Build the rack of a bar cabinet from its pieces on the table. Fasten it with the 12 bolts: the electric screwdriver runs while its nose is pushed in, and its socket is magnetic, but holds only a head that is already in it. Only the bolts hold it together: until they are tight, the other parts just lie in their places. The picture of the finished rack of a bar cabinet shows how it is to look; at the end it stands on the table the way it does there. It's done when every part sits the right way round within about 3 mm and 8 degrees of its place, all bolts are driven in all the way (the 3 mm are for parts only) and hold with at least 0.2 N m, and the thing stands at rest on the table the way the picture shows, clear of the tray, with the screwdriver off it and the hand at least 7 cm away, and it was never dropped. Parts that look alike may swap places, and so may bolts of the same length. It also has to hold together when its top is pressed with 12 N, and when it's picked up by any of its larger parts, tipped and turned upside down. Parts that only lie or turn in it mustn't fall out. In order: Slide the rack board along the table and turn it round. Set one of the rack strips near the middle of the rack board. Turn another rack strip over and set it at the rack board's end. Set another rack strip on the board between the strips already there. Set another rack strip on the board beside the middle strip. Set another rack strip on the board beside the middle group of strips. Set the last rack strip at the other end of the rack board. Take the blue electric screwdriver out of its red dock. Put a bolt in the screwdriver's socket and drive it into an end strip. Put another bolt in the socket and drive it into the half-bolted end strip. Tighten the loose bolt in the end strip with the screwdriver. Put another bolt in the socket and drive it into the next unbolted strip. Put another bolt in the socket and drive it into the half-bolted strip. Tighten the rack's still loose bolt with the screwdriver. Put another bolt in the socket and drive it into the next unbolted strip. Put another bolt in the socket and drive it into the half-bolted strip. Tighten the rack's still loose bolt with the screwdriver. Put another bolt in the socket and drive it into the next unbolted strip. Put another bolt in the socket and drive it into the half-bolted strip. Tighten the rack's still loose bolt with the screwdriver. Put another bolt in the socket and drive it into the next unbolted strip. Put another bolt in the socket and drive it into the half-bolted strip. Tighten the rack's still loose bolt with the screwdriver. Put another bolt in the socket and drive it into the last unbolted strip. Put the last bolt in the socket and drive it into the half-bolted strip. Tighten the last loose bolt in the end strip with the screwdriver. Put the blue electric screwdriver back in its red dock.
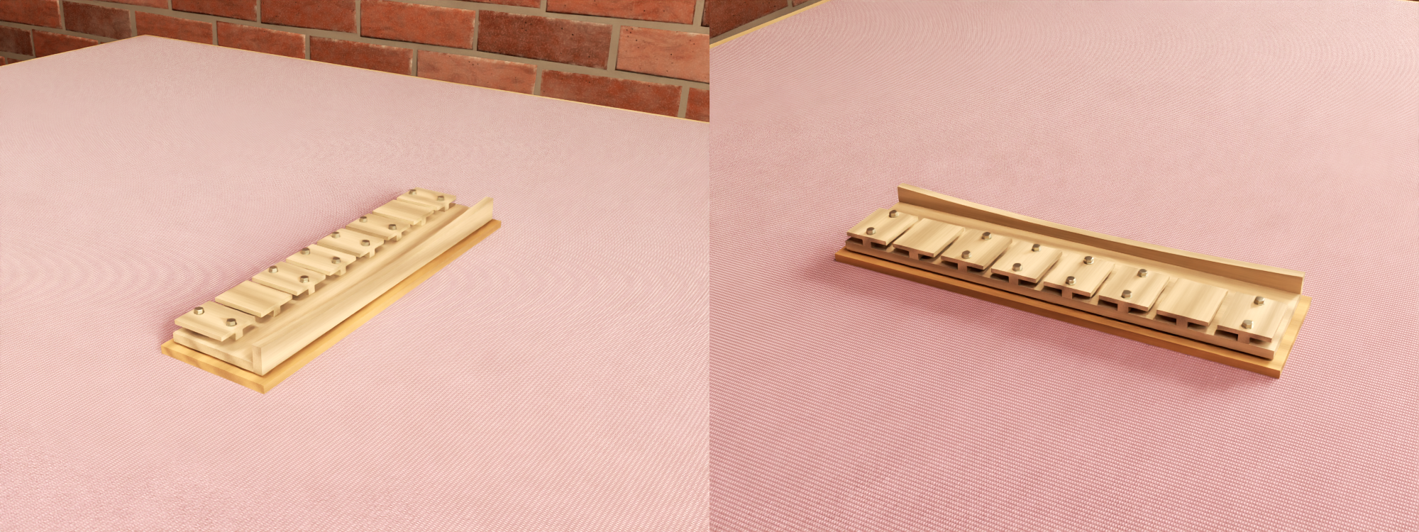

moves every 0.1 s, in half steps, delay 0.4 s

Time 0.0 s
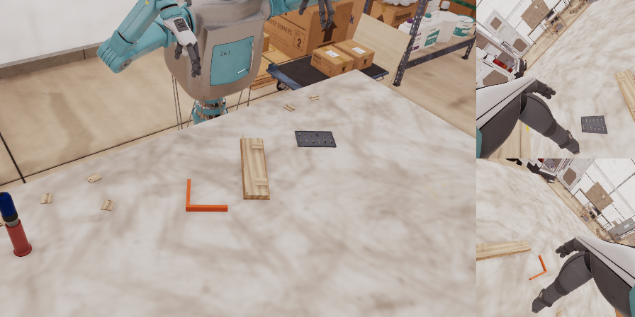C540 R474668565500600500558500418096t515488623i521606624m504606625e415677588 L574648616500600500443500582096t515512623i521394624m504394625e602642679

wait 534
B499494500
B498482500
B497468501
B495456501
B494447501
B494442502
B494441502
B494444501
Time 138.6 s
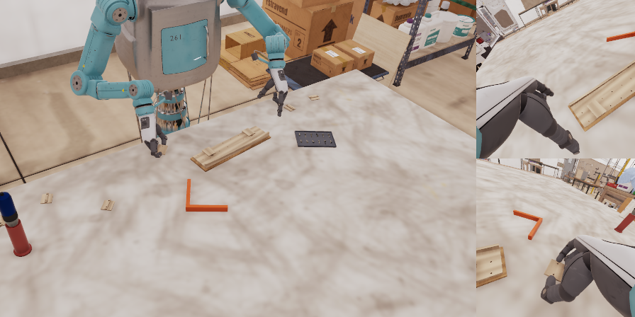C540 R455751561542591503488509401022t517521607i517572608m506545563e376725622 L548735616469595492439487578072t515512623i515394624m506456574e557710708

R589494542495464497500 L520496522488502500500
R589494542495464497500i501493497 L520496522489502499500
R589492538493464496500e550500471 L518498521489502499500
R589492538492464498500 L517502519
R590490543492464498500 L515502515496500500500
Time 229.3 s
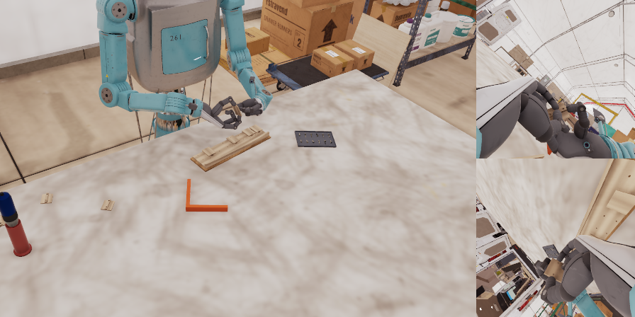C540 R518721584590466527539591486023t516520606i517572607m506543574e404729613 L515721583418486445443526578000t518464606i519447608m507455563e518730695

Rt500505499m500500497
Rm500500497
Rm500500497
Rm500500497
Rm500500497
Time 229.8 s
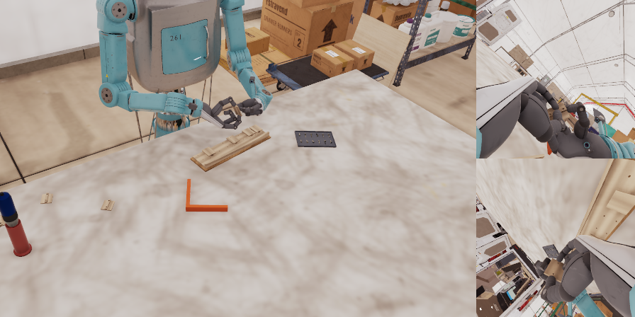C540 R518721584590466527539591486022t517521607i517572607m506544569e404729613 L515721583418486445443526578000t518464606i519447608m507455563e518730695

Rm500501498
hold
Rm500501499
hold
hold
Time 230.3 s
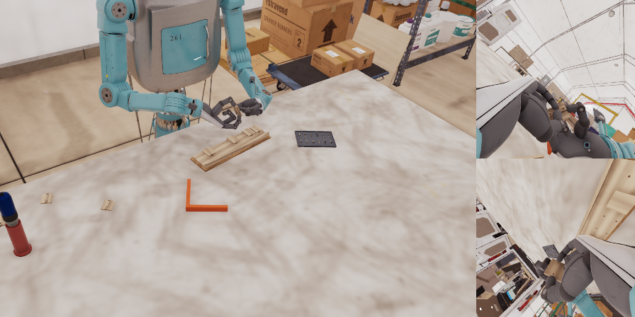C540 R518721584590466527539591486022t517521607i517572607m506544564e404729613 L515721583418486445443526578000t518464606i519447608m507455563e518730695

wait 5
Lt502495497
hold
hold
hold
hold
Lt501495498
hold
hold
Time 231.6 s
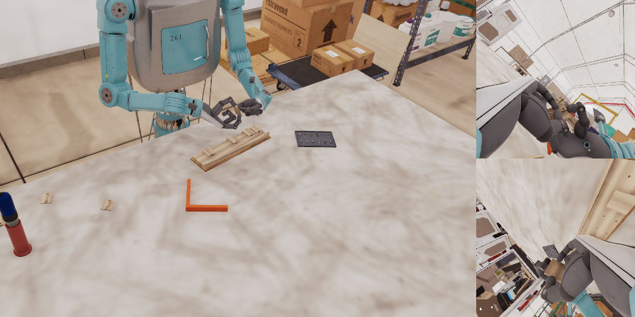C540 R518721584590466527539591486022t517521607i517572607m506545563e404729613 L515721583418486445443526578000t518464606i519447608m507455563e518730695

hold
hold
hold
Lt500496498
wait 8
Lt500497498i500503498
Lt500499500i500501500
Lt500501500i500499500
Lt500502500i500498500
Lt500503500i500497500
Lt500503500i500497500
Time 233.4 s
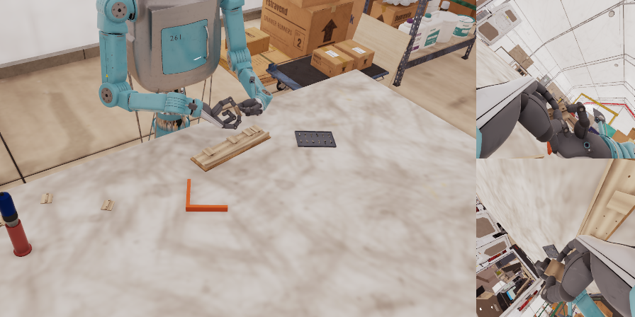C540 R518721584590466527539591486022t517521607i517572608m506545563e404729613 L515721583418486445443526578000t518464606i519447608m507455563e518730695

Lt500505501i499493500m500501505
Lt500502501m500502507
Lt500501500m500501508
Lm500500506
Lm500500505
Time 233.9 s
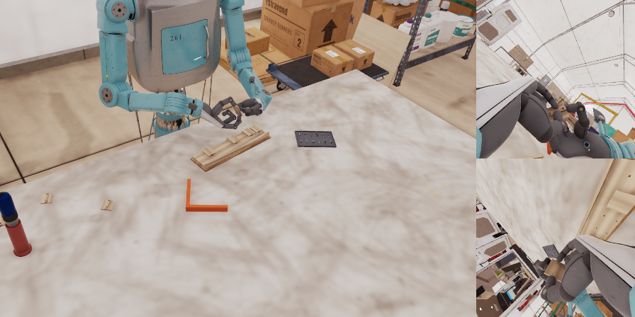C540 R518721584590466527539591486022t517521607i517572608m506545563e404729613 L515721583418486445443526578002t518466606i519444608m507455563e518730695

Lm500500502
Lm500500502
hold
hold
R495502497
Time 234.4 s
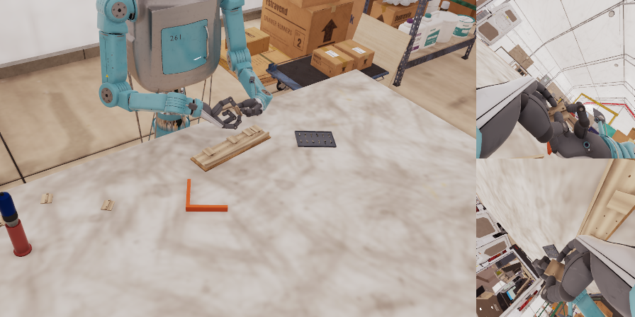C540 R518721584590466527539591486022t517521607i517572608m506545563e404729613 L515721583418486445443526578006t518468606i518438608m507457572e518730695

R490504492 L503498502
R484508487 L508496507
R480510482496500500500 L514496512498500499500
R481514485487496499500 L522494519498500495500
R485518490473492499500 L527492522500502488500t499503500i499497499
R495522497454490500500 L531494526501504478500t499508501i499491499
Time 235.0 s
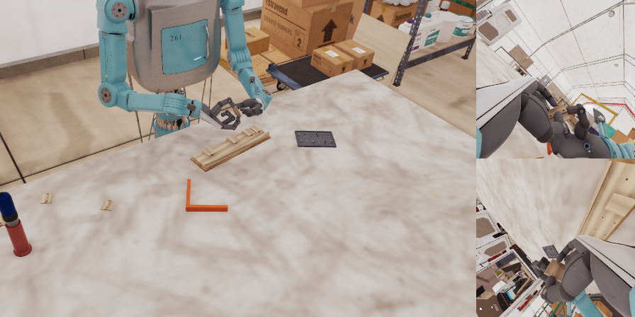C540 R516721583590466527539591486022t517521607i517572608m506545563e403729613 L516720583418486445443526578006t518468606i518438608m507457574e518730695

R503524506441486499500 L534496533499506465500t498513501i498486500
R510524515431482501500 L539496537500510450500t497512501i498488500e577476531
R515526518426482502500 L540496538503510440500t499508500
R517524519424482506500 L541500541508508436500t499504500
R515524522423482507500 L539502545514504434500t501502500i500499500
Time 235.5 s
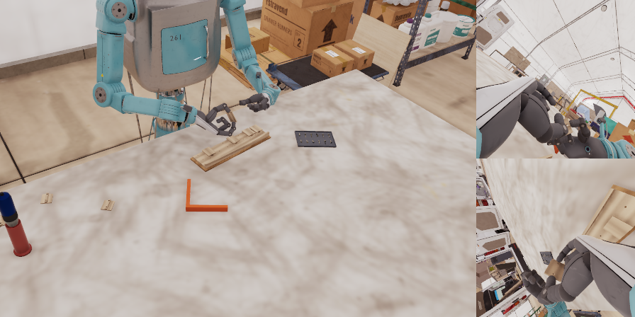C540 R513726581588474540540585466022t517521607i517572608m506545563e400728610 L522719589416496446448533579014t517473607i517432607m507457574e524729699

R514522524423480512500 L542502548520498435500
R514520524425480516500 L544504552524492440500
R514520524427480521500 L545508555527482447500
R515520527429480525500 L547510556528474454500
R517520528432480531500 L552510559529470468500
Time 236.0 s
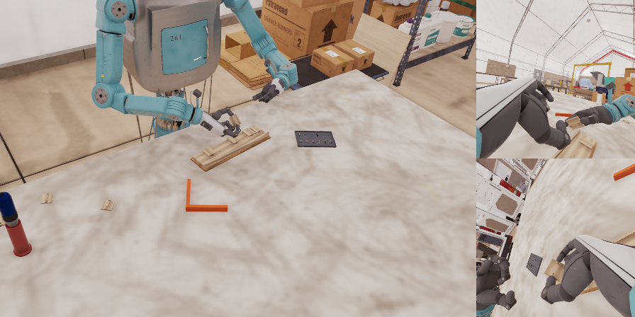C540 R516734587579514560548548426022t517521607i517572608m506545563e400726606 L533721601425547453477548585029t516484607i516423607m507457574e545720710

R517522528434480537500 L557510559531466481500
R516524525443482537500 L561512559534462492500
R513530521451486535500e547492489 L560514556536460502500
R512536516464490528500 L552522550534462509500
R510540508476492519500 L543528542528468511500e498494512
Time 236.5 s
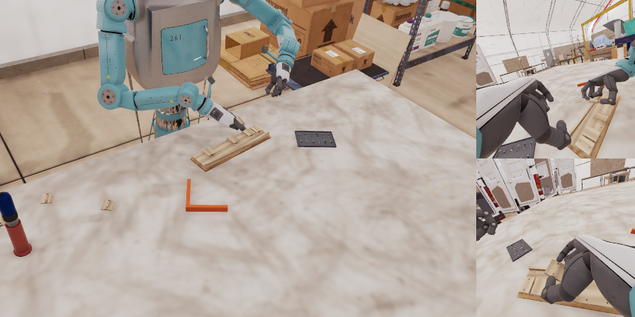C540 R520742594558567547557507418022t517521607i517572608m506545563e405725603 L547725616460583460476533591030t516484607i516422607m507457574e560702728

R504542505488496509500 L528530532522476510500
R501540503 L514528519515484506500
R499530502 L507522508
R499518502 L502518501
R499508502 L500510500
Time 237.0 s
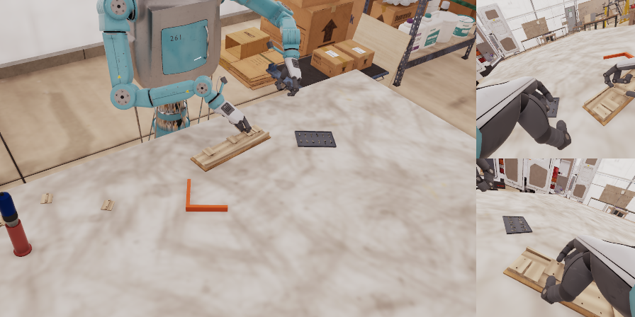C540 R522752597535591523566494425022t517521607i517572608m506545563e416724602 L561731630467591474446505584030t516484607i516422607m507457574e561696736

R500504500
hold
hold
hold
hold
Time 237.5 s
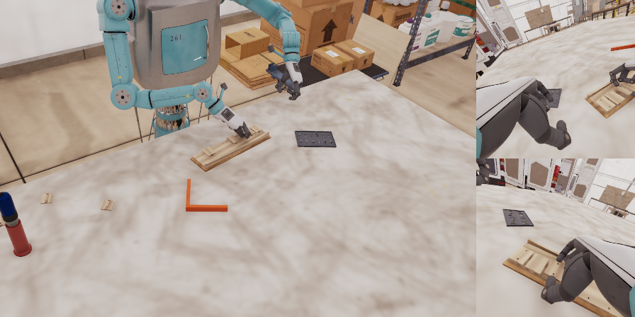C540 R522758597534591523566494425022t517521607i517572608m506545563e416725604 L562736632467591476442500582030t516484607i516422607m507457574e560697736

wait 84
R502502501499498497500
R502504501498498495500
R499508502497496494500
R497510501498496492500
R498510499498496492500
R501508498498496495500
R501506498499498497500
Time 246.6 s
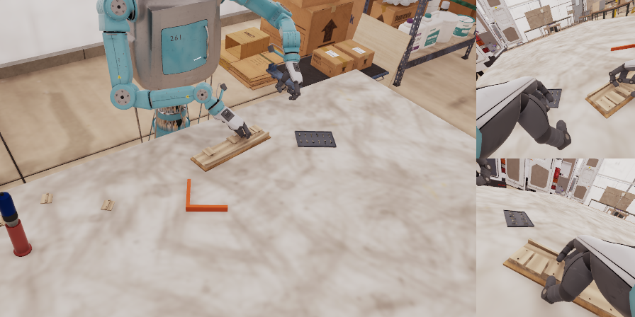C540 R522758597536591523567492426022t517521607i517572608m506545563e415725604 L562736632467591476442500582030t516484607i516422607m507457574e560697736

R501504498
hold
hold
hold
R500500500
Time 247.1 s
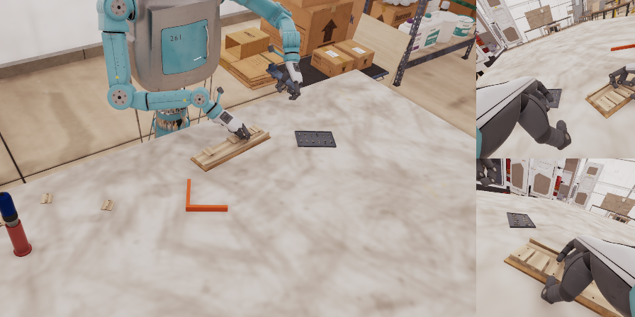C540 R522760597540589522569487428022t517521607i517572608m506545563e413725604 L562736632467591476442500582030t516484607i516422607m507457574e560697736

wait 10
Rt500503499i500496499
Rt500501500i500499500
Rt500499500i500501500
Rt500498500i500502500
Rt500497500i500503500
Rt500497500i500503500
Rt499496501i499504500m500499504
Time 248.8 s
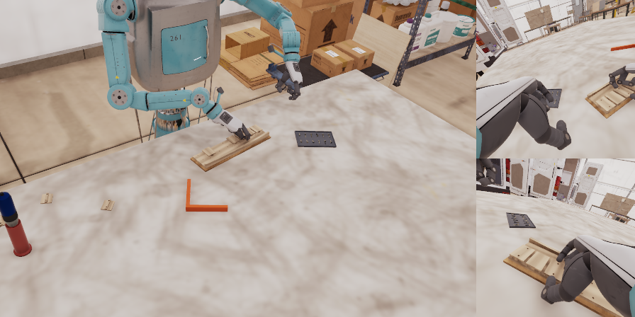C540 R522760597540589522568487428022t517521607i517572608m506545563e413725604 L562736632467591476442500582030t516484607i516422607m507457574e560697736

Rt499498500m500498507
Rm500498508
Rm500500506
Rm500501505
hold
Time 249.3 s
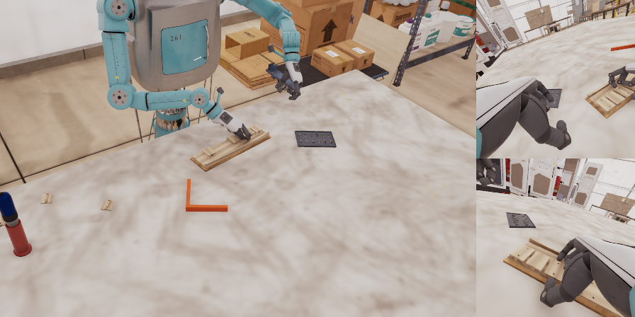C540 R522760597540589522568487428029t516517607i516576608m506544565e413725604 L562736632467591476442500582030t516484607i516422607m507457574e560697736

hold
hold
hold
hold
hold
hold
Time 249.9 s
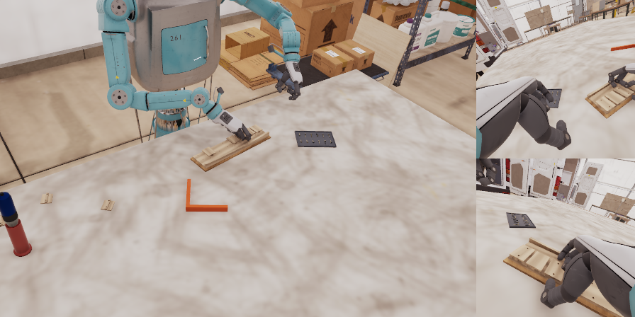C540 R522760597540589522568487428029t516516607i516577608m506544574e413725604 L562736632467591476442500582030t516484607i516422607m507457574e560697736

R499498502
R497494501
R497488498
R493484496
R488478493
R483474490
R477474487
R477476487
R481484489
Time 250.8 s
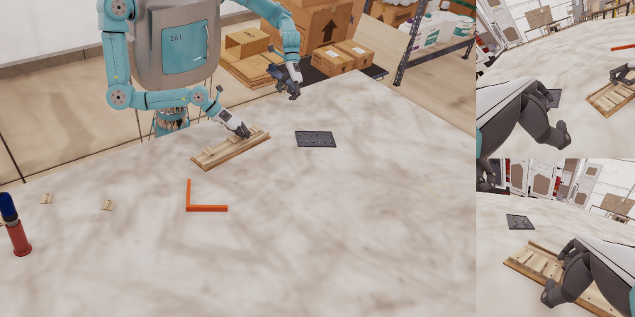C540 R521757597540589522568487428029t516516607i516577608m506544574e412725603 L562736632467591476442500582030t516484607i516422607m507457574e560697736

R487490495
hold
R498498499
hold
hold
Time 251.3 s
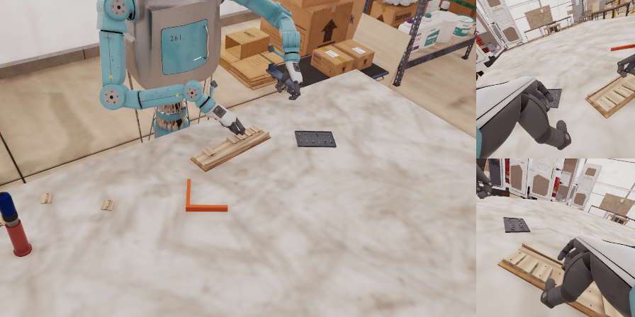C540 R516752594540589522568487428029t516516607i516577608m506544574e407724600 L562736632467591476442500582030t516484607i516422607m507457574e560697736

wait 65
B500499500
B500492500
R500500500 B500479500
B500465499
B500454499
B500446499
B499441499
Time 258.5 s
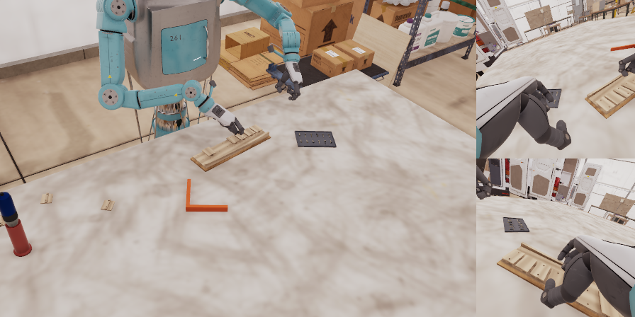C540 R515751593540589522568487428029t516516607i516577608m506544574e405724599 L562736631467591476442500582030t516484607i516422607m507457574e559697735

B499439499
B500441499
B500446499
B500455499
B500466499
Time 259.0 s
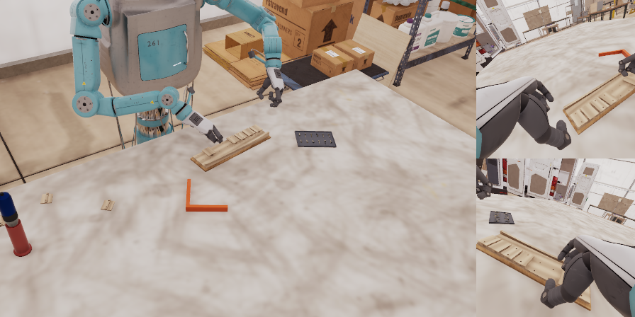C540 R493751578540589522568487428029t516516607i516577608m506544574e384724585 L541736616467591476443500582030t516484607i516422607m507457574e538697720

B500478499
hold
hold
hold
hold
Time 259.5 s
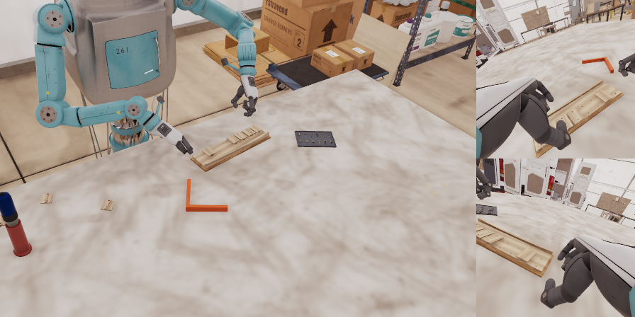C540 R470751562541589522568487428029t516516607i516577608m506544574e362724569 L517735600467591477443500582030t516484607i516422607m507457574e516697704

hold
hold
hold
hold
hold
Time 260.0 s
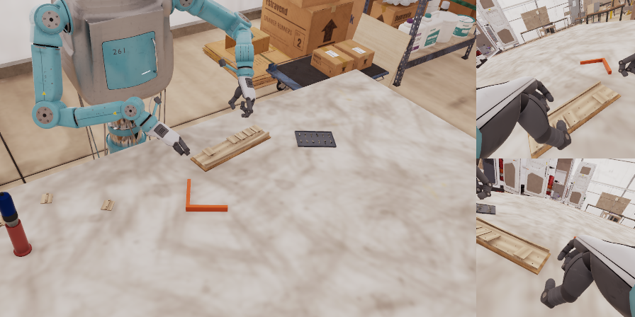C540 R469751561540589522568487428029t516516607i516577608m506544574e360724568 L516736599467591476443500582030t516484607i516422607m507457574e515697703

hold
hold
hold
hold
hold
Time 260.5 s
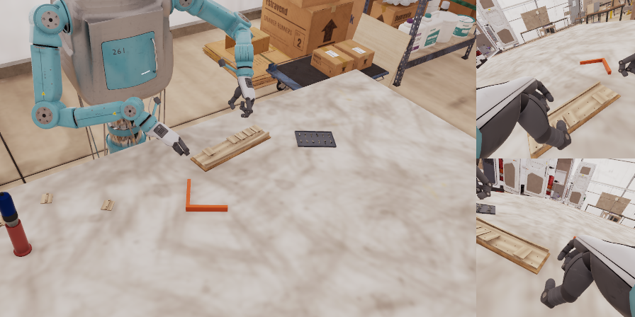C540 R469751561540589522568487428029t516516607i516577608m506544574e360724568 L516736598467591476443500582030t516484607i516422607m507457574e514697703

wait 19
R498500499t500502500i500497500
R496500491499498506500t501508500i501491500
R487498482498494512500t502512500i502488500
R474496465499488522500t502511500i502488500
R459494450500482530500i500495500
R451492436500476532500i500496500
R446492429502472533500t500502500i500499500
R440492426506470531500t499497498i501494498m500500499
R438492427510470524500t500504497i502490496m500500497
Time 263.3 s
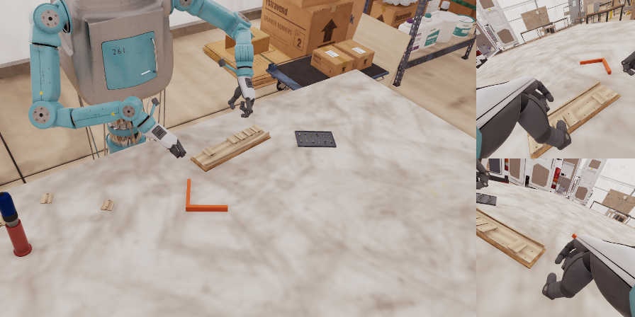C540 R464751556528593523573495432011t517528607i518564608m506544574e360721563 L516736598467591476443500582030t516484607i516422607m507457574e514697703

R438492427513468514500t501508495i502488494
R438492427513468505500t501508497i501494497m500500497
R435494427512468495500t500499502i498508503m500500502
R434496429512468486500i498510505m500500502
R435496427509472480500m500500503
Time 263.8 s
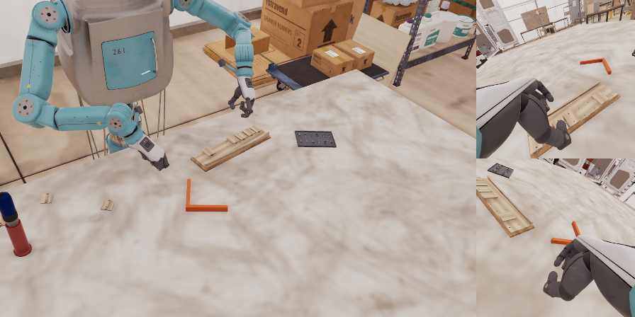C540 R448749537497595530587518454004t517531605i519556605m506544572e357707546 L516736598467591476443500582030t516484607i516422607m507457574e514697703

R437498428506474476500m500500502
R440504435505480478500
R448510441503484481500
R454518447501490489500
R460524453500496496500
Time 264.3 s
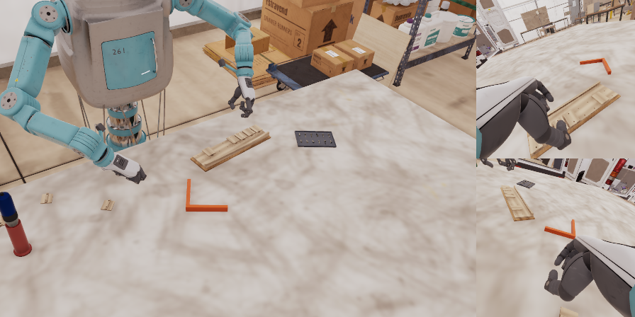C540 R431748518497592538597512481005t518532606i518562608m507544573e350699541 L516736598467591476443500582030t516484607i516422607m507457574e514697703

R466524458
R472522464
R480516475
R486510483
R493506492
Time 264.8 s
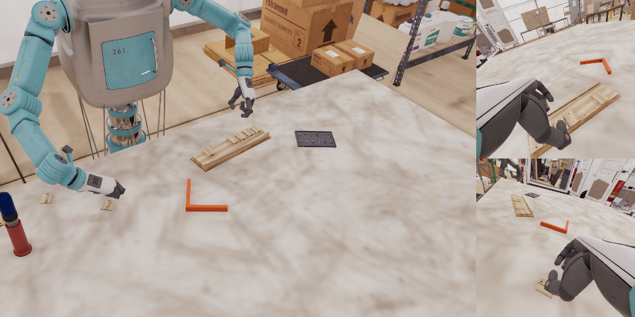C540 R418752503504591541600500491006t518532606i518562608m507544574e352698540 L516736598467591477443500582030t516484607i516422607m507457574e514697703

hold
hold
hold
hold
hold
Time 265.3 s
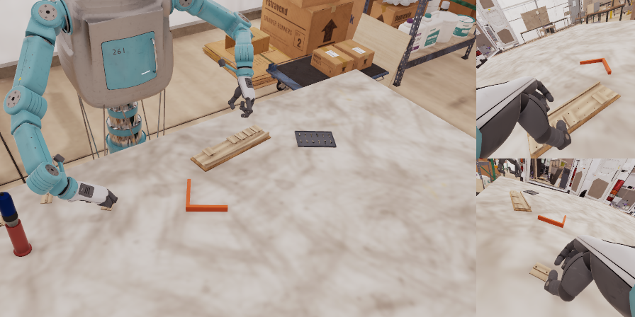C540 R414755498504591541600500491006t518532606i518562608m507544574e356696538 L516736598467591476443500582030t516484607i516422607m507457574e514697703

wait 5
R502502501
R502504505
R503510511
R505516519
R509524525
R509528525
R506528522500502500500
R504522514
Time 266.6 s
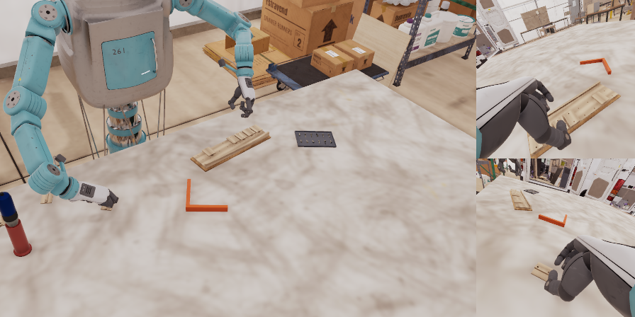C540 R415756499503591541600500491006t518532606i518562608m507544574e356696539 L516736598467591476443500582030t516484607i516422607m507457574e514697703

R503516506
R502510501
R500508500
hold
hold
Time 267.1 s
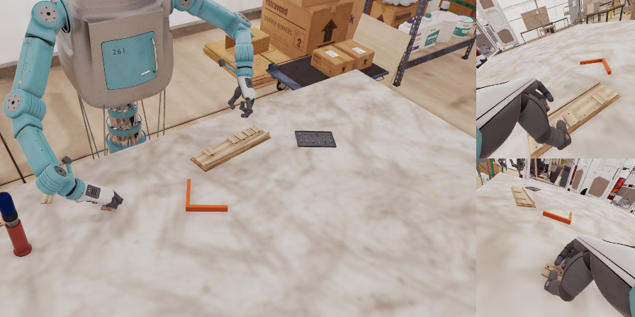C540 R416762505504591540599501490006t518532606i518562608m507544574e353701542 L516736598467591476443500582030t516484607i516422607m507457574e514697703

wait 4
Rt500502500i500497500
Rt500505500i501495500
hold
Ri501495500
Ri500495500
Rt500501500i500495500
